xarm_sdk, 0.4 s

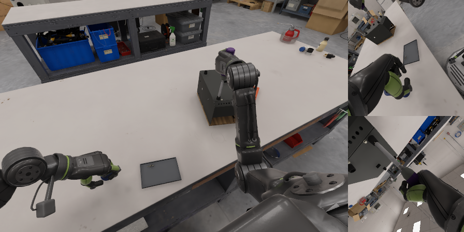R 516 -507 302, 38 -92 -10, 88 39 -27, 0, tips 35 64 103, 20 39 66, 5 37 67, -9 32 64, -23 35 64. L 376 62 94, 0 -4 -100, -10 99 -4, 6, tips 18 -32 107, 18 -62 108, 7 -44 74, -10 -40 66, -21 -39 60. Base. Head -26 46. Camera 95 -37 606, 62 -31 -72, -44 -90 0
right.set_servo_cartesian([516.2, -506.7, 301.5, -110.2, 73.3, -177.2])
right.set_gripper_position(0)
right.move_thumb(34.8, 64.2, 102.6)
right.move_index(20.2, 39.2, 66.4)
right.move_middle(5.5, 37.4, 67.0)
right.move_ring(-9.4, 32.2, 63.9)
right.move_little(-23.3, 34.8, 63.7)
left.set_servo_cartesian([376.0, 62.1, 94.3, -177.8, -0.2, -174.0])
left.set_gripper_position(53)
left.move_thumb(17.8, -31.8, 106.7)
left.move_index(18.1, -62.0, 108.0)
left.move_middle(6.5, -43.6, 74.0)
left.move_ring(-10.4, -40.1, 65.8)
left.move_little(-21.5, -38.9, 59.8)
base.move(0.0, 0.0, 0.0)
head.move(-26.3, 45.9)

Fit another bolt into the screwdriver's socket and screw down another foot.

right.set_servo_cartesian([517.1, -507.9, 300.2, -111.1, 73.2, -178.0])
right.move_thumb(34.2, 65.0, 102.3)
right.move_index(21.3, 47.1, 57.4)
right.move_middle(5.1, 46.3, 57.0)
right.move_ring(-10.6, 42.4, 51.2)
right.move_little(-22.3, 39.8, 44.7)
left.set_servo_cartesian([375.7, 62.3, 94.3, -177.8, -0.1, -174.0])
left.set_gripper_position(54)
left.move_thumb(17.9, -31.7, 106.7)
left.move_index(18.5, -62.0, 107.8)
left.move_middle(6.5, -43.7, 74.2)
left.move_little(-21.1, -39.3, 59.1)
head.move(-26.1, 46.0)
